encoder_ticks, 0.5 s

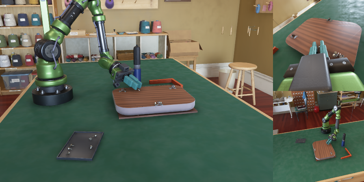R joints -31 38 -10 138 -123 73 157, 364 -66 61, 56 -75 -36, -80 -60 -1, 14. Camera 200 -1078 375, 15 94 -32, 99 -16 -1
1695,2476,1939,3624,654,2883,3831,14

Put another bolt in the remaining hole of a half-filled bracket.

1697,2486,1940,3622,649,2884,3840,14
